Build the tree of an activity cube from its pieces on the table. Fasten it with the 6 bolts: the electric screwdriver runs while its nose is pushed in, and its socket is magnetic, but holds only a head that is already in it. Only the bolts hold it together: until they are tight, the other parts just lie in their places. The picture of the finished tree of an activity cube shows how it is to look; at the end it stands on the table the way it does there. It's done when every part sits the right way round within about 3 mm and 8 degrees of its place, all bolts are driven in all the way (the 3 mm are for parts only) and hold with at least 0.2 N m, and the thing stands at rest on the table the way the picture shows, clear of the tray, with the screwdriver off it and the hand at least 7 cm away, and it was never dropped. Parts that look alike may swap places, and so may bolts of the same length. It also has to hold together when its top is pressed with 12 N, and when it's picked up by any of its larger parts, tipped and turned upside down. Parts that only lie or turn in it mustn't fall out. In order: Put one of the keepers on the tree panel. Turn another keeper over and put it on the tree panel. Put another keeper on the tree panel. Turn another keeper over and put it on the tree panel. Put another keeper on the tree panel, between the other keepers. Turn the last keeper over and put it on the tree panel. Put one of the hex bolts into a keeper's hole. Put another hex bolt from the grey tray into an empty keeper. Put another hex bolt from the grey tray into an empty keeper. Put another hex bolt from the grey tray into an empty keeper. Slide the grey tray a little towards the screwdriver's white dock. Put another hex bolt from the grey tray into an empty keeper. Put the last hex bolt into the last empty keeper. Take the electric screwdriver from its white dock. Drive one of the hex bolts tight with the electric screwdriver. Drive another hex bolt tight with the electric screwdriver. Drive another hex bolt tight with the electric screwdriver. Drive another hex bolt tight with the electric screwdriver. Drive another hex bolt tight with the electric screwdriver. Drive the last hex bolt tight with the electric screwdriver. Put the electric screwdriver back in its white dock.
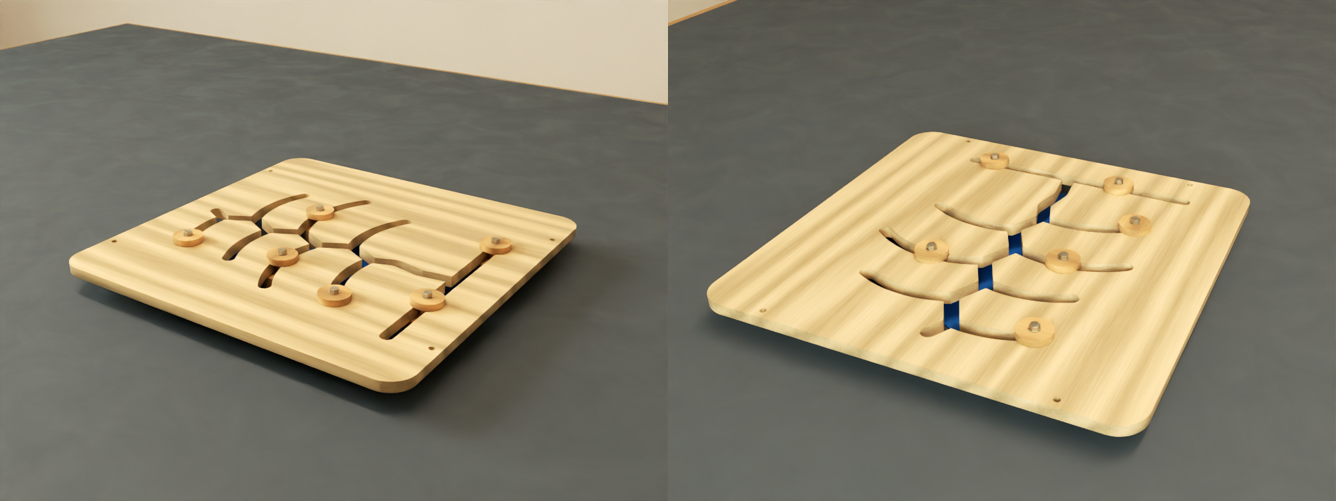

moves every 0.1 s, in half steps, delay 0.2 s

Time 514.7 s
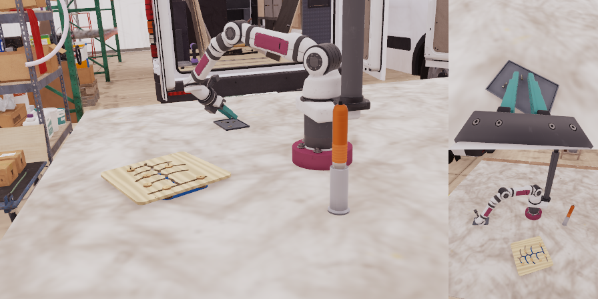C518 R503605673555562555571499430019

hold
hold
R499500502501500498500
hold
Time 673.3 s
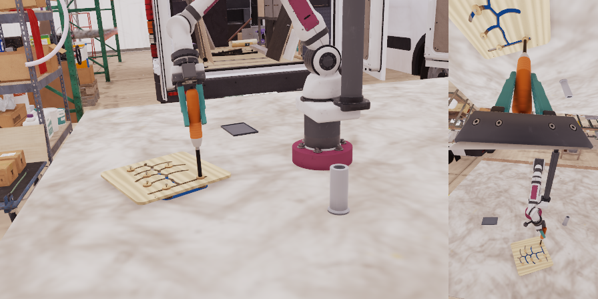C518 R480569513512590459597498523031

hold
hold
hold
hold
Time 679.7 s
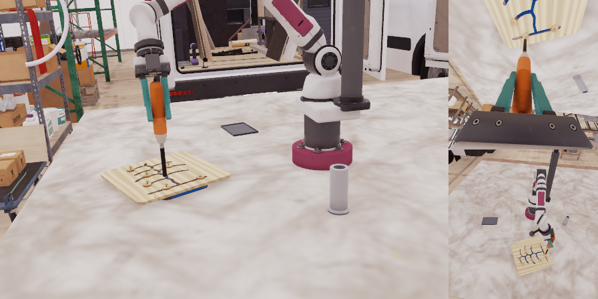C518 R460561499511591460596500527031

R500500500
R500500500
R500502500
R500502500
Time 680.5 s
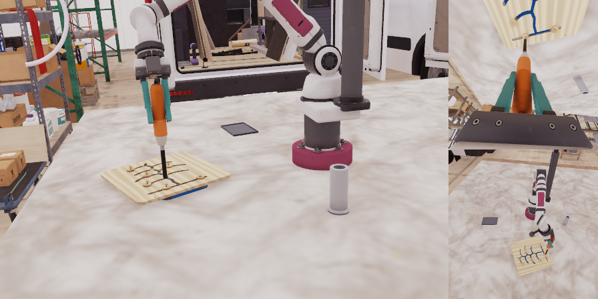C518 R460562499511591460596500527031

R502500501
R502500501
R500502500
hold
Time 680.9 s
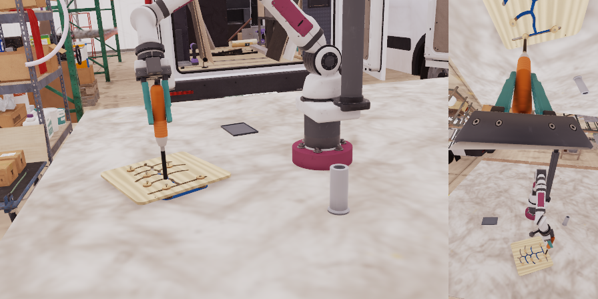C518 R461562499511591460596500527031

hold
R499500502
R500502500
R500502500
hold
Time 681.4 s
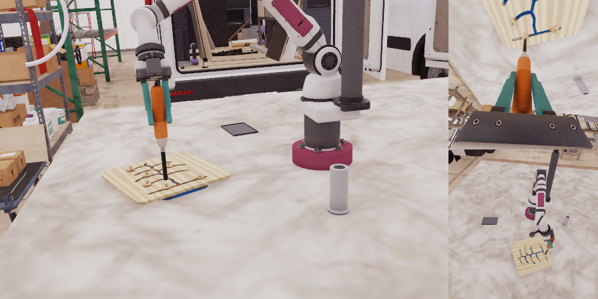C518 R460563499511591460596500527031

R500500500
R500502500
hold
R502500501
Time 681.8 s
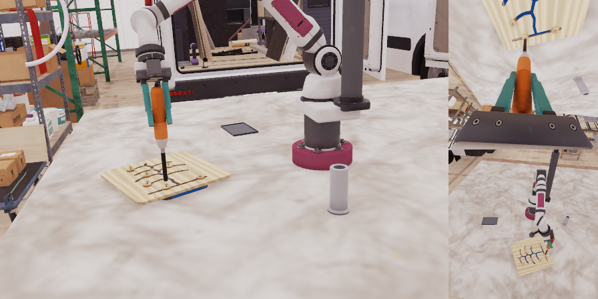C518 R461564499511591460596500527031

R502502501
R500504500
R500504500
R500504500
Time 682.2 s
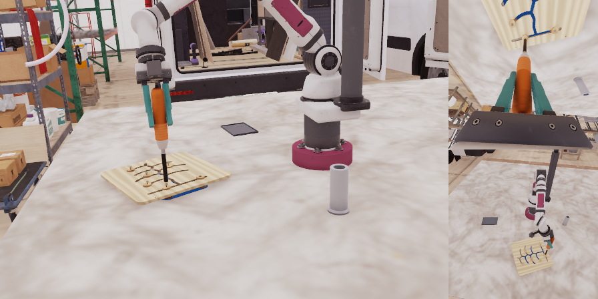C518 R461565499511591460596500527031

R500504500
R500504500
R502502501
R502502501
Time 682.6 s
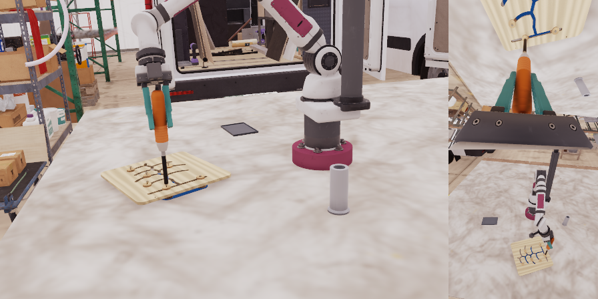C518 R461566499511591460596500527031

hold
R500502500
hold
R500498500
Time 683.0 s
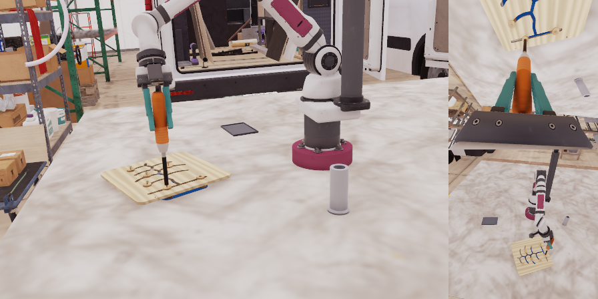C518 R461566499511591460596500527031

hold
hold
hold
hold
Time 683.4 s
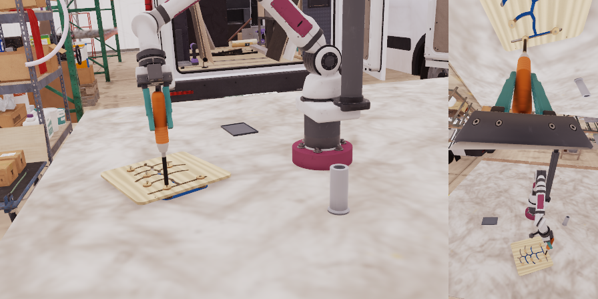C518 R461566499511591460596500527031

hold
R500500500
R500502500
hold
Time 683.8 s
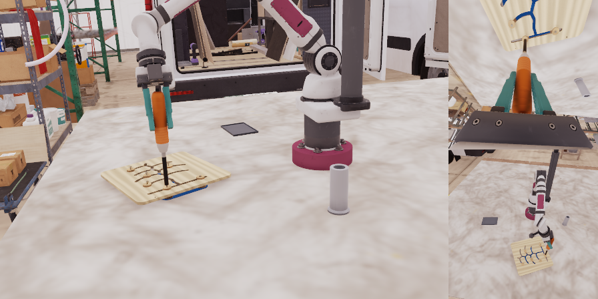C518 R461566499511591460596500527031

hold
hold
hold
hold
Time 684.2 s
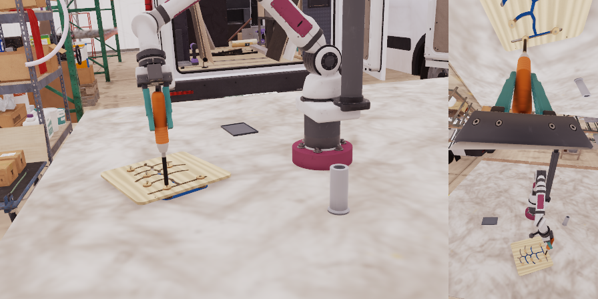C518 R461566499511591460596500527031

hold
R500500500
R500496500
R499496502
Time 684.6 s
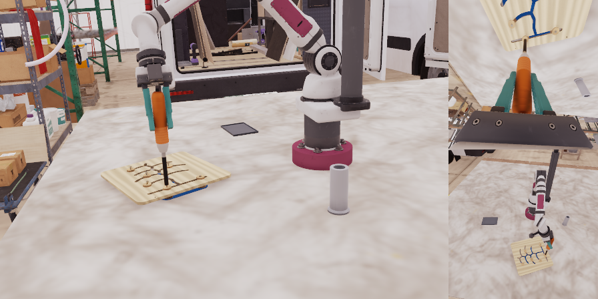C518 R461566499511591460596500527031

hold
R499498502
R499500502
R499502502
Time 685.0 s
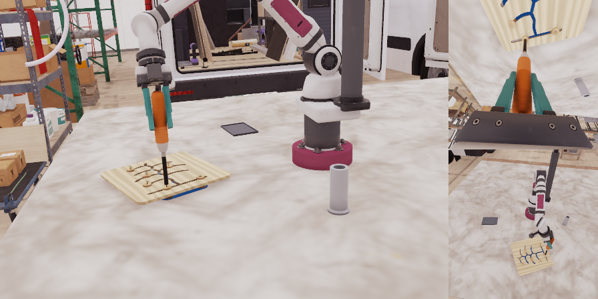C518 R461566499511591460596500527031

R500502500
hold
hold
hold
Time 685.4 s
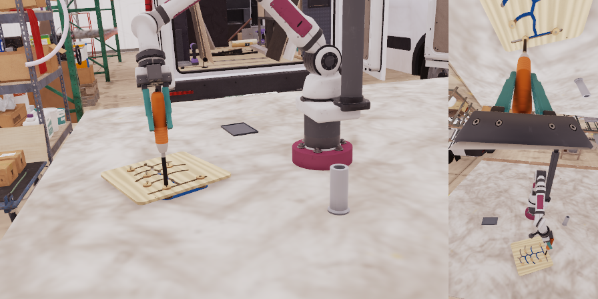C518 R460566499511591460596500527031

hold
hold
hold
hold
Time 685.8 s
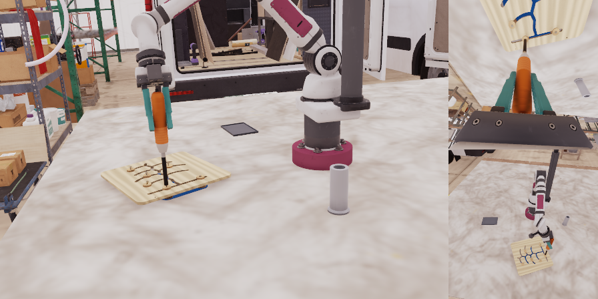C518 R460566499511591460596500527031

R500504500
R500506500
R500506500
R500506500
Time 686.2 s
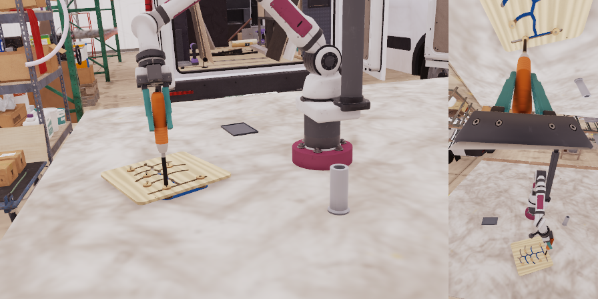C518 R460567499511591460596500527031

R500506500
R500506500
R500508500
hold
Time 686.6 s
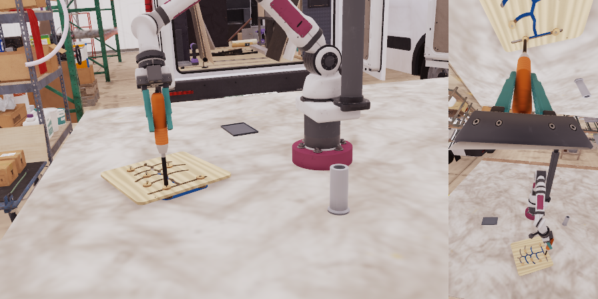C518 R460567499511591460596500527031

hold
hold
R500506500
R500508500
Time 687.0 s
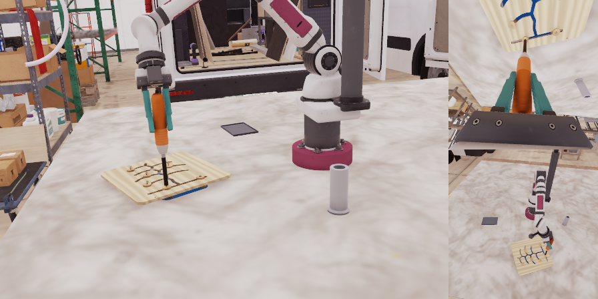C518 R460567499512591459596500527031

hold
hold
hold
R500508500
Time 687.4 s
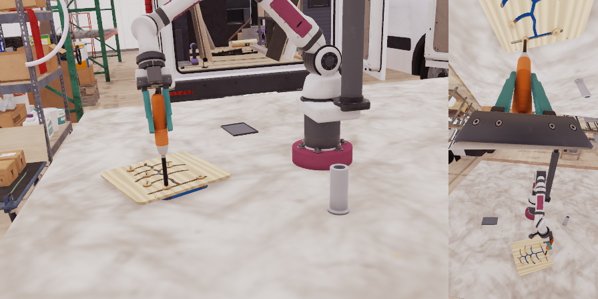C518 R460568499512591459596500527031

hold
hold
hold
hold
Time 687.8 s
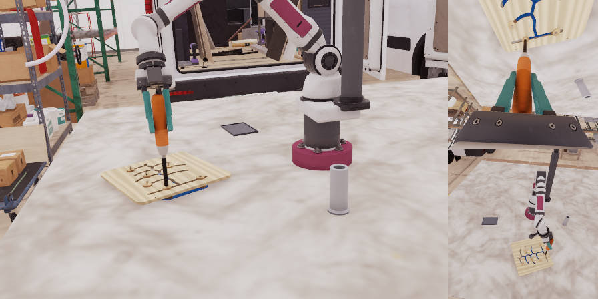C518 R460568499512591459596500527031

hold
R500508500
hold
hold
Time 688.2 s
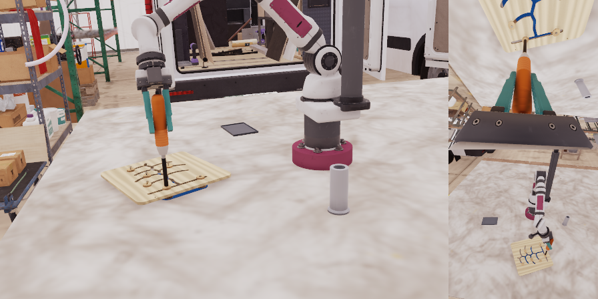C518 R460568499511591459596500527031

hold
hold
hold
hold
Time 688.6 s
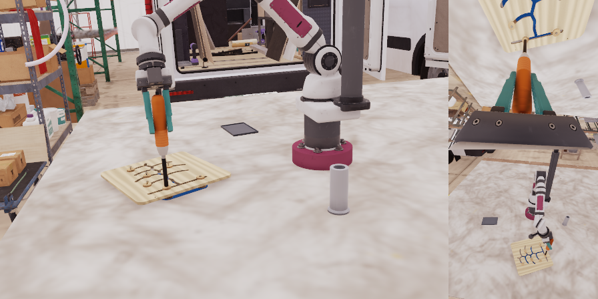C518 R460568499511591459596500527031

R500508500
hold
R500506500
hold
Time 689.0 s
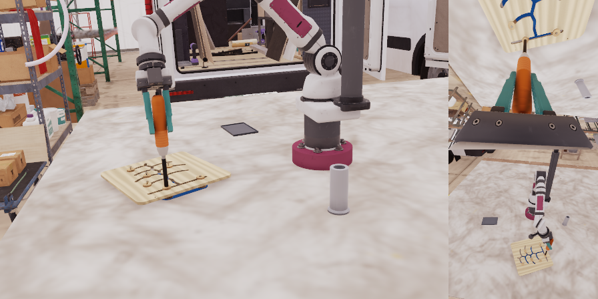C518 R460568499511591459596500527031

hold
R500508500
hold
R500506500
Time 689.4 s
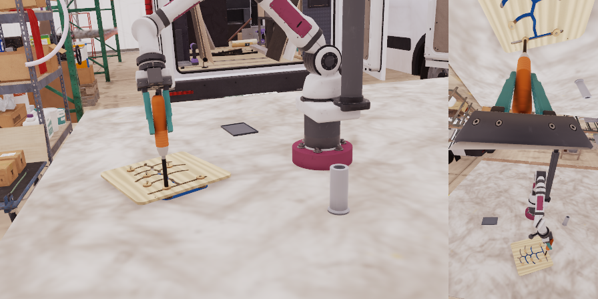C518 R460569499512591459596500527031

hold
hold
hold
hold
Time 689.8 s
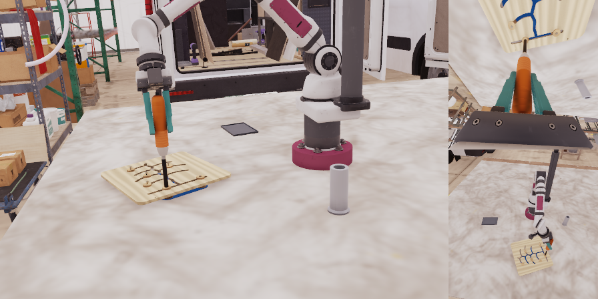C518 R460569499511591459596500527031

hold
hold
hold
hold
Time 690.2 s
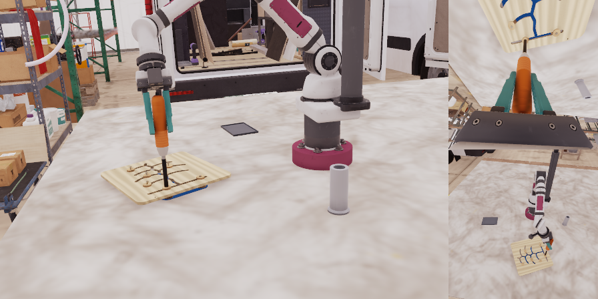C518 R460569499511591459596500527031

hold
hold
hold
hold
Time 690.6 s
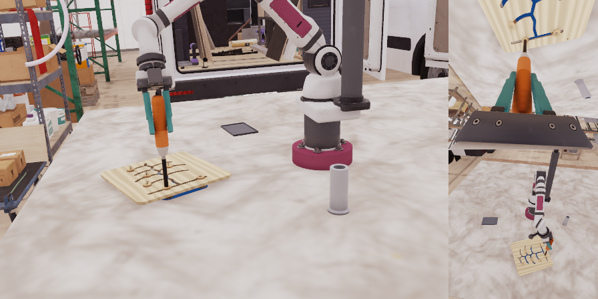C518 R460569499511591459596500527031

hold
hold
hold
hold
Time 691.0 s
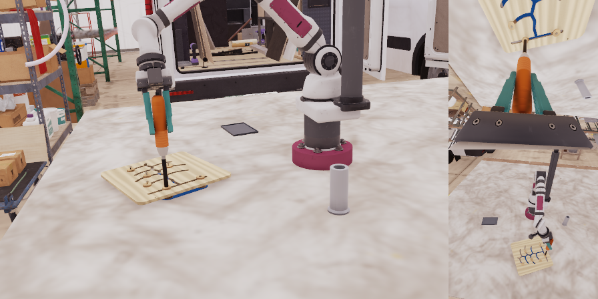C518 R460569499511591459596500527031

hold
hold
hold
hold
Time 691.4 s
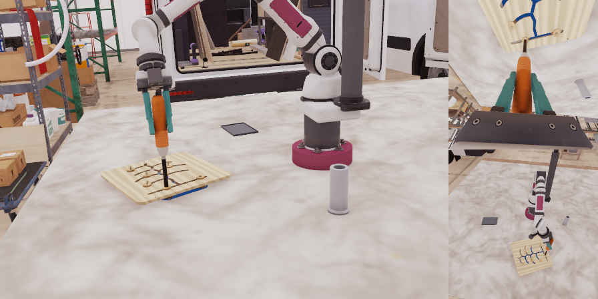C518 R460569499511591459596500527031

hold
hold
hold
hold
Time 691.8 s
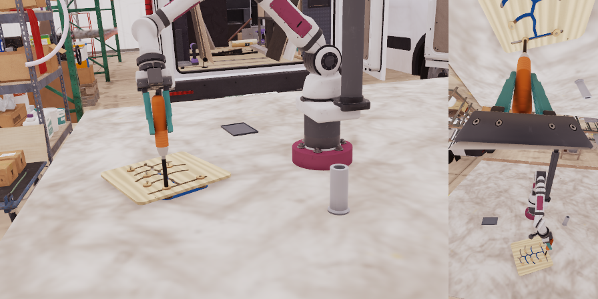C518 R460569499511591459596500527031

hold
hold
hold
hold
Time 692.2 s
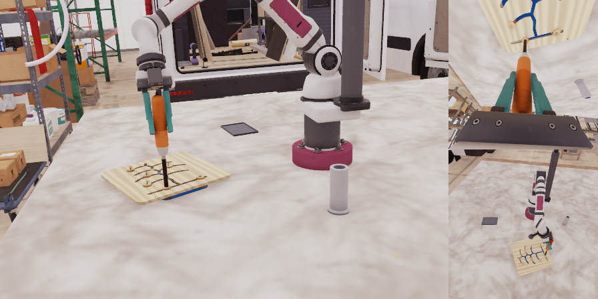C518 R460569499511591459596500527031

hold
hold
hold
hold
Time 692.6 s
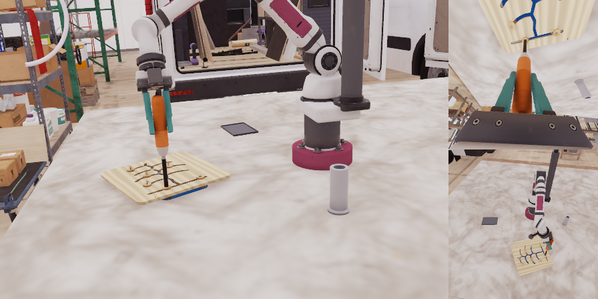C518 R460569499511591459596500527031

hold
hold
hold
hold
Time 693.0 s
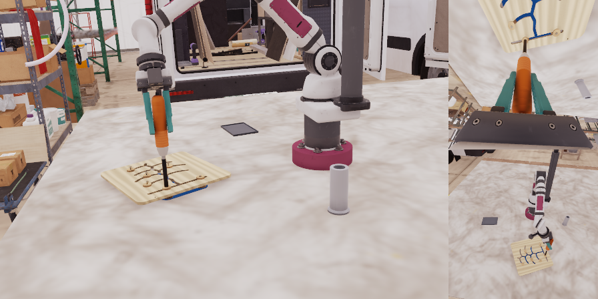C518 R460569499511591459596500527031

hold
hold
hold
R500502500
R500490500
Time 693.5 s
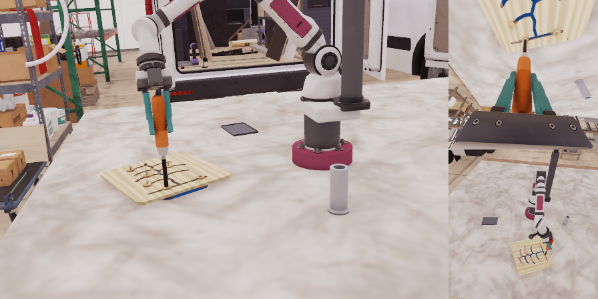C518 R460569499511591459596500527031

R500478500
R497476500
R492476504
R479476509500498500500
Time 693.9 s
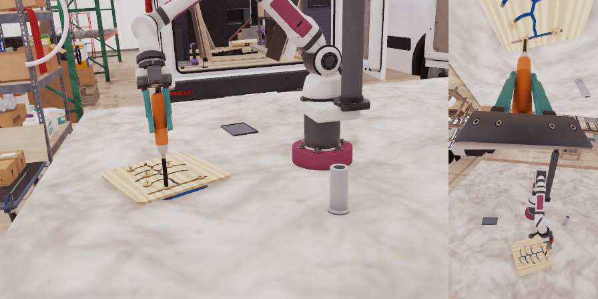C518 R460566499511591460596500527031

R469476515500494500500
R460478519500492500500
R458486522500492500500
R462492517500494500500
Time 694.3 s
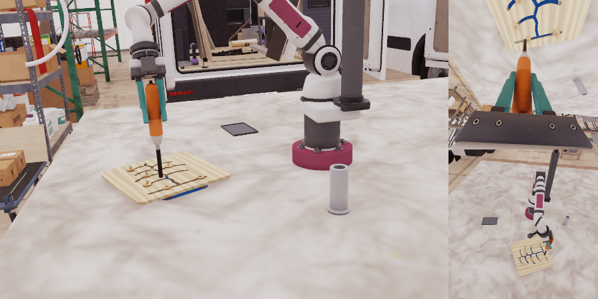C518 R455561502513591460595499530031

R471498512499496502500
R482500506499496502500
R489500504
R495500503
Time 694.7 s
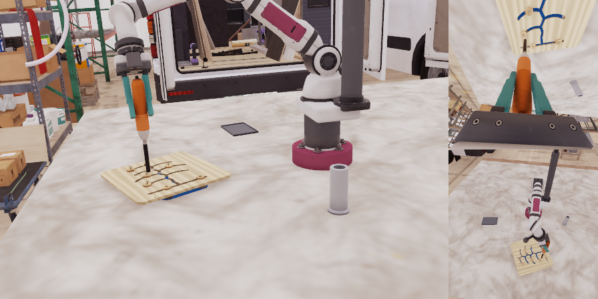C518 R448560505515591461594499534031

hold
hold
hold
hold
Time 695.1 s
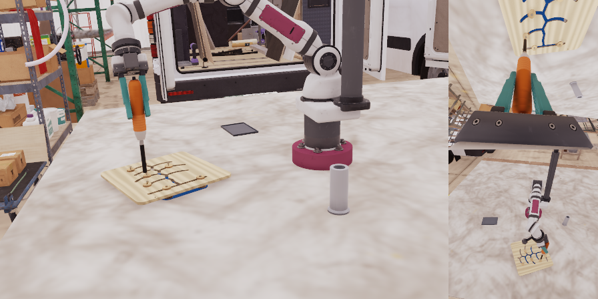C518 R447560506515591461594500535031

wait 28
R500500500
R500502500
R500502500
R502502501
R502502501
R500500500
